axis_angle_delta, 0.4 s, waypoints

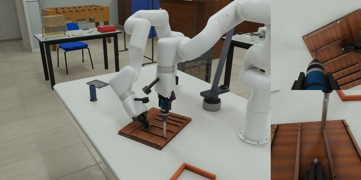R 447 10 43, -26 70 -67, 94 34 0, 2. L 422 134 193, 1 0 -100, 0 -100 0, 37. Camera 1018 978 688, -44 -81 -39, -88 48 -3

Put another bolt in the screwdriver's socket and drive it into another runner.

right position: 0.0 0.0 -0.4; rotation: -0.68 0.07 -0.73 0.7; gripper: 0.0
left position: 0.0 0.0 0.2; rotation: -0.56 0.82 0.09 0.9; gripper: 2.7
